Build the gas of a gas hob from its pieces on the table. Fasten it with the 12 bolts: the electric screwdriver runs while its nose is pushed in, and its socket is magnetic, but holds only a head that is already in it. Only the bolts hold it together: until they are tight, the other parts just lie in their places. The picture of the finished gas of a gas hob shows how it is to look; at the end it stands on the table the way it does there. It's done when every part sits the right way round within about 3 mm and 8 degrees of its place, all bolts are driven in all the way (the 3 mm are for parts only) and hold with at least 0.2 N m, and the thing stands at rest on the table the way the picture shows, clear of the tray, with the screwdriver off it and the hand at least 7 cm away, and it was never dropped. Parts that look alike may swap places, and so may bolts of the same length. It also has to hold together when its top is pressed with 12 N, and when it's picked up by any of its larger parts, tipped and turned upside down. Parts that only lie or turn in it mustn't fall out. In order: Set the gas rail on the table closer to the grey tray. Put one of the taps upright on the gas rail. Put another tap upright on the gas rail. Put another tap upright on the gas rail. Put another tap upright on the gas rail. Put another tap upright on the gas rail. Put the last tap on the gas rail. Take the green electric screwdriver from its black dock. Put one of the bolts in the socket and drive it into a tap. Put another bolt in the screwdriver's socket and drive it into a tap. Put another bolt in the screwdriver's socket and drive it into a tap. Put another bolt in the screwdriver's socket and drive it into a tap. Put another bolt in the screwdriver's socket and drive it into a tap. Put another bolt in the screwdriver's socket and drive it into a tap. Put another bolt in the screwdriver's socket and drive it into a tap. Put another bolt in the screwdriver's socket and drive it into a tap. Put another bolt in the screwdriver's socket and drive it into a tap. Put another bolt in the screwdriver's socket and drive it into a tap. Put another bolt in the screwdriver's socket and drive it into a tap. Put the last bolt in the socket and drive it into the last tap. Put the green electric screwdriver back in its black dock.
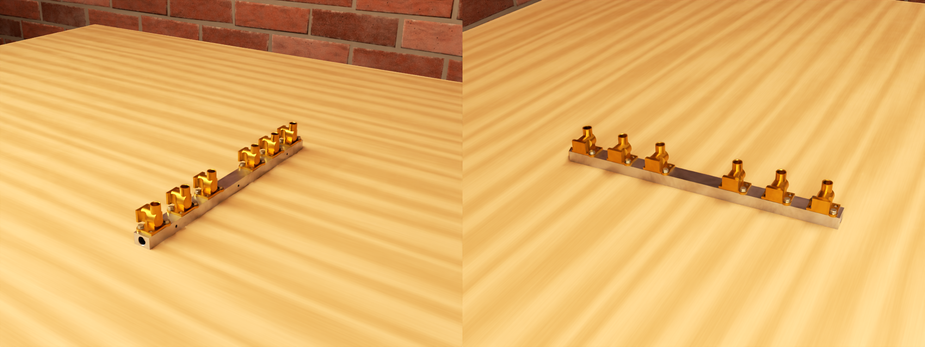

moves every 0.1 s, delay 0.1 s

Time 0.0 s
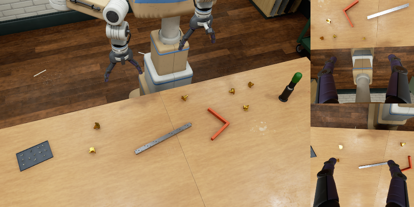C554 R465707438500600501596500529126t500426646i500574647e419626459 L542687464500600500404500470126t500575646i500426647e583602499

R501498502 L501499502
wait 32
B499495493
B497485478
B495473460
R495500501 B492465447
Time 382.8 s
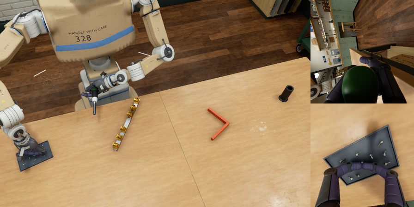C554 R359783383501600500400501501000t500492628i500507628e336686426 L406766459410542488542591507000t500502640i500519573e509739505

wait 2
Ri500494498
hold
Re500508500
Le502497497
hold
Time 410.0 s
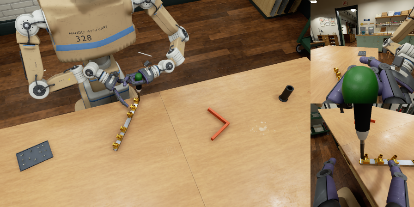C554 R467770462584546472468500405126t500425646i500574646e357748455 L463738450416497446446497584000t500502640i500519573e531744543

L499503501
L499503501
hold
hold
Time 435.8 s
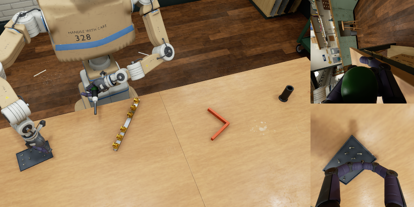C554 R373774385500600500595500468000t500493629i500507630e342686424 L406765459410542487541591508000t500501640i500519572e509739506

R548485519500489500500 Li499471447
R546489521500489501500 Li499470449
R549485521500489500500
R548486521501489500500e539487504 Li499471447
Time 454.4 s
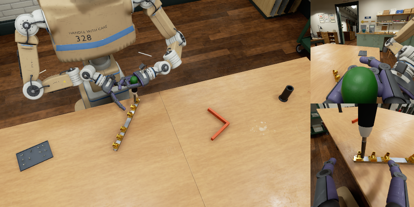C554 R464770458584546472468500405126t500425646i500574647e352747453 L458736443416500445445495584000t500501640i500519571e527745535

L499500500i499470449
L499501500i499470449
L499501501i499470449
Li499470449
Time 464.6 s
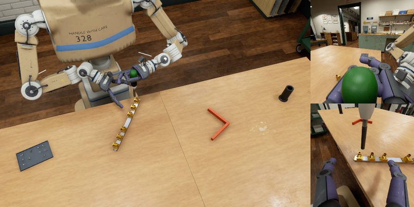C554 R461766458584546472468500405126t500425646i500574647e350746452 L458725443418500442442495582000t500502640i500519571e529744533

R485496490485490509500 Li499470449
R478494484477484513500 Li499470449
R472492480472479517500e483449458 L496497501499500498500i499470449
R467492477469475520500 L490495502497501496500i499470449
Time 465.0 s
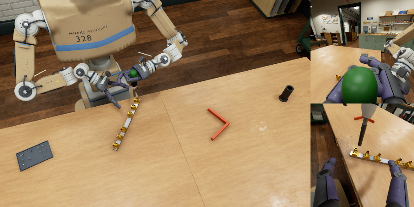C554 R456765455582551473482478404126t500425646i500574647e346739445 L458725443418500442442495582000t500502640i500519571e529744533

R465494475469474521500t500503501i500496501 L479494505494503492500i499470449
R464496475469473521500t500510503i500486504 L466493509489505486500i499470449
R465495474470472521500t500516505i500477506 L456494512485507482500i499470449
R465495474471470521500t500521504i500468505 L451498513482509480500i499470449
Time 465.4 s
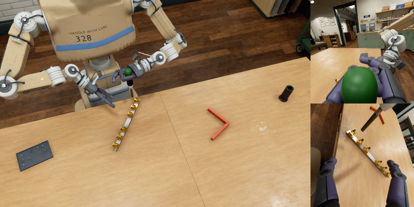C554 R442762445575562476526440425125t500428647i500570648e339716431 L450724444416503445446509584000t500502640i500519571e527743530

R466496474472469521500t500513502i500479503 L450504514480510479500i499470449
R468496476474468520500t500512500i500481500e482465498 L451509516479511478500i499470449
R468496475474466520500t500509499i500487498 L453515518477513477500i499470449
R468497476475466519500t500510498i500487497 L457521519476514478500i499470449
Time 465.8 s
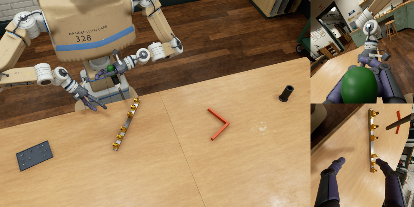C554 R428761434565573479568432473077t500448651i500542653e331701429 L430726450412513455465546582000t500502640i500519571e521743519

R468499476476465518500t500511497i500488495 L462529517476516478500i499470449
R468499476478464518500t500520494i500481491 L468533515475517479500i499470449
R468499476479463518500t500519494i500483491 L474540513474519480500i499470449
R469500476480462517500t500515494i500487493 L480544510474519481500i499470449
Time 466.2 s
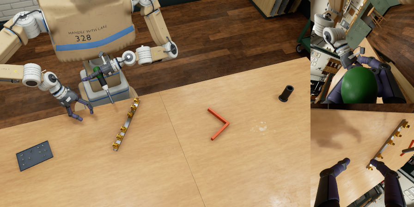C554 R414761424555582483582452532045t500463648i500525647e323693431 L413738457409526468500578563000t500502640i500519571e513742513

R469502476481461516500i500495497 L487546506474520483500i499470449
R468503476482461515500t500508494i500490486e494489503 L492546502475520484500i499470449
R468504476483459515500t500514484i500487478 L496540500478518487500i499470449
R469504476484459515500t500514480 L499527499484513490500i499470449
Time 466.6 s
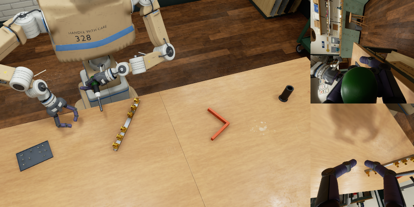C554 R400763414543589487557484581015t500479641i500511639e318688433 L406757460409537482532591527000t500502640i500519571e510742509

R470504476486459515500t500508485i500498492 L501514499491507494500i499470449
R469506476487458514500t500502494i500502501 L501506501496503497500i499470449
R469507477489457514500i500502503 Li499470449
R468508477490456513500t500497504i500508507e511492495 Li499470449
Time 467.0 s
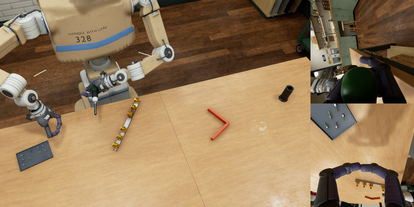C554 R386765404531594491503509600000t500489625i500504622e318686433 L406766459410542487542591508000t500502640i500519571e509741506

R469508476491456513500t500498504i500508507 Li499470449
R469509476492455512500t500497505i500508506 L501497501499500499500i499470449
R469511476494456512500i500504503 Li499470449
R468510475495455511500 Li499470449
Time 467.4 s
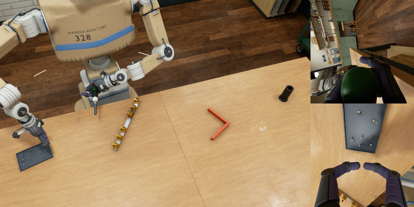C554 R373770393519598496442515580007t500487629i500511629e323683431 L406766459410543487542590507000t500502640i500519571e509740506

R469510476496456510500 L500498501i499470449
R470510477498457510500 Li499470449
R475508481499464509500 Li499470449
R483505487499474506500 Li499470449
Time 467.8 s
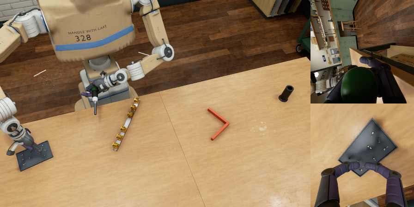C554 R359775383507600500405506530010t500486630i500513630e331682427 L406766459411543487542590507000t500502640i500519571e509740506

R490503493499484504500 Li499470449
R496501498499493502500 Li499470449
Li499470449
R500498502 Li499470449
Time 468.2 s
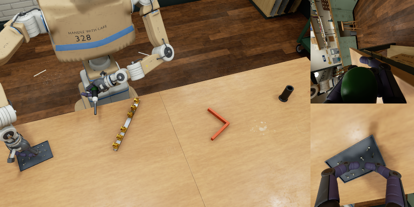C554 R354777379501600500400501504010t500486630i500513630e337683426 L406766459411543487542590507000t500502640i500519571e509740506

Li499470449
Li499470449
Li499470449
Li499470449
Li499470449
Li499470449
Li499470449
Li499470449
Li499470449
Li499470449
Li499470449
Li499470449
Li499470449
Li499470449
Li499470449
Li499470449
Li499470449
Li499470449
Li499470449
Li499470449
Li499470449
Li499470449
Li499470449
Li499470449
Li499470449
Li499470449
Li499470449
Li499470449
Li499470449
Li499470449
Li499470449
Li499470449
Li499470449
Li499470449
Li499470449
Li499470449
Li499470449
R501498502500499500500 Li499470449
R500499502500494500500 Li499470449
R500501501500487500500t500501500 Li499470449
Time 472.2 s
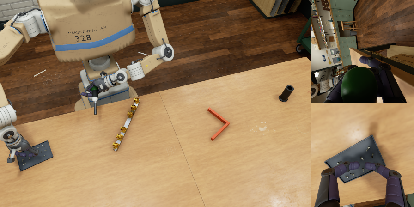C554 R354777379501600500400501504010t500486630i500513630e336683426 L406766459411543487542590507000t500502640i500519571e509740506

R500503500500478500500i500499501 Li499470449
R500504500499471500500 Li499470449
R500504500499469500500 Li499470449
R500505500500472500500 Li499470449
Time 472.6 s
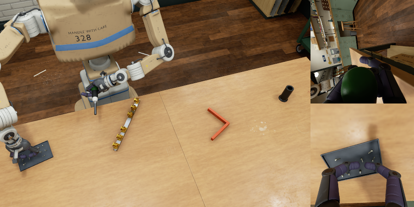C554 R354778378501600500403501476009t500487630i500512631e338683425 L406766459411543487542590507000t500502640i500519571e509740506

R500505500500480500500 Li499470449
R500505501500489500500 Li499470449
R500504501 Li499470449
R501503501 Li499470449
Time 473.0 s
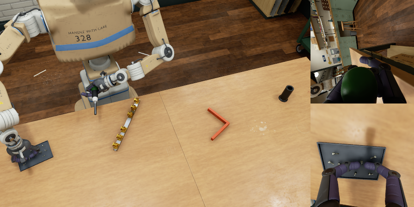C554 R354781378501600500414501449008t500487630i500512631e339684425 L406766459411543487542590507000t500502640i500519571e509740506

Li499470449
Ri500501500 Li499470449
Li499470449
Li499470449
Li499470449
Li499470449
R500500502t500499501i500501501 Li499470449
Li499470449
Rt500502499i500497499 Li499470449
Rt500504498i500494497 Li499470449
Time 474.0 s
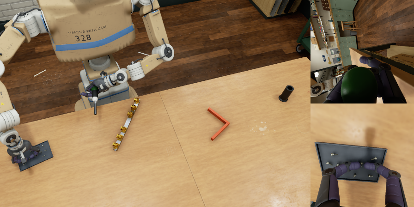C554 R354782377501600500415501448007t500488630i500512630e340684425 L406766459411543487542590507000t500502640i500519571e508740506

Rt500505498i500492497 Li499470449
Ri500494497 Li499470449
R500499503t500503500i500496499 Li499470449
Rt500497502i500502502 Li499470449
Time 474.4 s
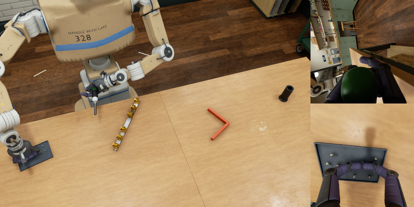C554 R354783377501600500415501448000t500492628i500507628e340685425 L406766459411543487542590507000t500502640i500519571e508740506

R500500502t500499501i500499501 Li499470449
Rt500501500i500496499 Li499470449
Rt500502500 Li499470449
Rt500501500i500497499 Li499470449
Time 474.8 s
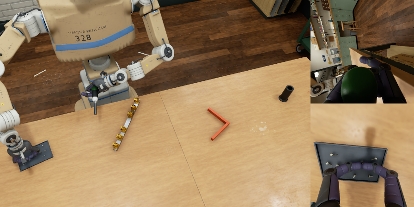C554 R354783378501600500415501448000t500491628i500506628e340685425 L406766459411543487542590507000t500502640i500519571e508740506

Rt500502500 Li499470449
Ri500496498 Li499470449
Rt500503499i500495498 Li499470449
Li499470449
Li499470449
Li499470449
Ri500494498 Li499470449
Li499470449
Rt500504499 Li499470449
R500498502t500506497i500490495 Li499470449
R500494502t500507496i500489493 Li499470449
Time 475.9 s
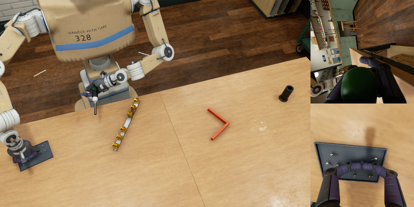C554 R354783378501600500415501448000t500492628i500506629e340685425 L406766459411543487542590507000t500502640i500519571e508740506

R501491502t500508496i500488493 Li499470449
R502488503499501500500 Li499470449
R507486504499508500500 Li499470449
R513485507500517500500i500488492 Li499470449
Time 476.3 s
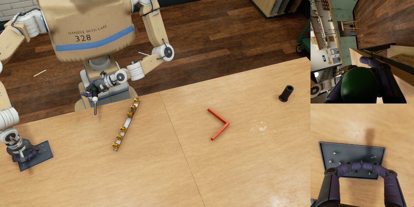C554 R354780378501600499414500449000t500492629i500506630e339683425 L406766459411543487542590507000t500502640i500519571e509740506

R522485509501529500500 Li499470449
R529487512501539500500 Li499470449
R535489515500545500500 Li499470449
R537489516500548500500 Li499470449
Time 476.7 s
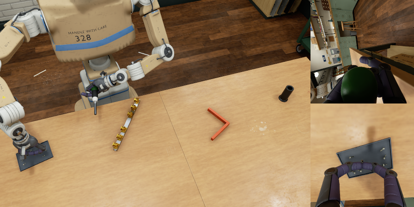C554 R364775381501600500400501492000t500492629i500506630e339681425 L406766459411543487542590507000t500502640i500519571e509740506

R536489516500549500500 Li499470449
R536490516501549500500 Li499470449
R536491516501549500500e522500497 Li499470449
R536490516500549500500e524494498 Li499470449
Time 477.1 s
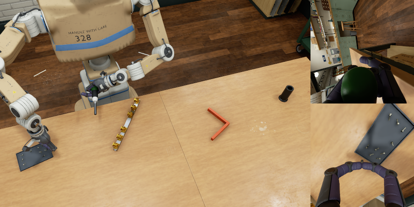C554 R379771387500600499418501557000t500492629i500506630e344682424 L406766459411543487542590507000t500502640i500519571e508740506

R537490517500550500500e526491499 Li499470449e502500497
R537489517500550500500e528492500 Li499470449
R535492516501548500500e528495501 Li499470449e503505497
R538488514500549500500e531492502 Li499470449e502501497
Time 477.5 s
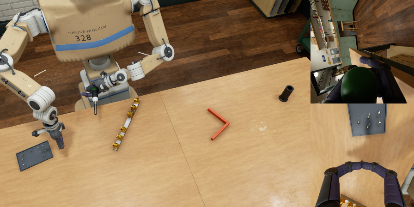C554 R394767393500600499474501596000t500492629i500506630e353679424 L406766459411543487542590507000t500502640i500519571e509739506

R536491516501549500500e532495503 Li499470449
R536489515500549500500e531494505 Li499470449e502502498
R537488515500550500500e532493506 Li499470449e501500498
R535492517500549500500e533497508 Li499470449
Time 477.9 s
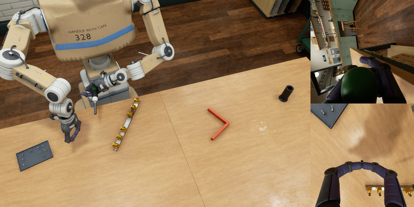C554 R409764399499600500542500591000t500492629i500506630e365675425 L406765459410543487542590507000t500502640i500519571e508738506

R536490516500549500500e533495510 Li499470449
R537488516500549499500 Li499470449
R532491516500543500500i500487491e530498511 Li499470449
R525492516500536500500 Li499470449
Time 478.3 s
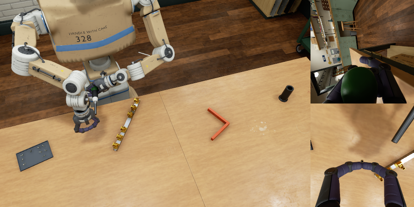C554 R424760405500600500590500544000t500493629i500506630e377674428 L406766459410543487542590507000t500502640i500519571e509740506

R517494514500525500500e516497507 Li499470449
R508497511500514499500 Li499470449
R502498507 L500499498i499470449
R499499503500501500500 L501499493i499470449
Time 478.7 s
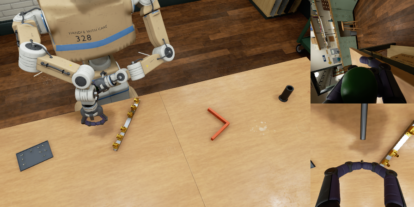C554 R431759409500600500599500514000t500492629i500506630e384672431 L406766459410543487542590507000t500502640i500519571e509739506

R499499501 L502498486i499470449
L503498482i499470449
R499499502 L503498482i499470449
L503498486i499470449
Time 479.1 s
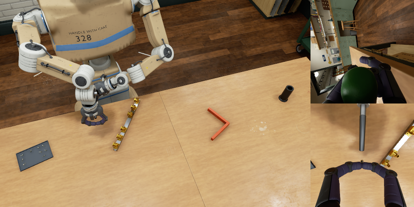C554 R431759409500600500599500514000t500492629i500506630e384672430 L407766453410543487542591507000t500502640i500519571e507737503

L502498493i499470449
L501498498499499499500i499470449
Li499470449
Li499470449
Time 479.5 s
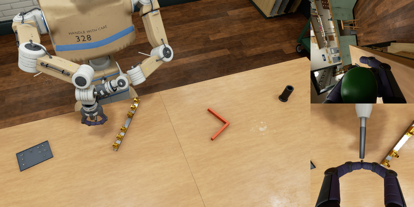C554 R431759409500600501599500514000t500492629i500506630e384672430 L407766450411543486542590507000t500502640i500519571e506736501

Li499470449
Li499470449
Li499470449
Li499470449
Li499470449
Li499470449
Li499470449
Li499470449
Li499470449
Li499470449
Li499470449
Li499470449
Li499470449
Li499470449
Li499470449
Li499470449
Li499470449
Li499470449
Li499470449
Li499470449
Li499470449
Li499470449
Li499470449
Li499470449
Rt500509494i500485488 Li499470449
Ri500484488 L499499500i499470449
L499499497i499470449
L500498494i499470449
L501498493i499470449
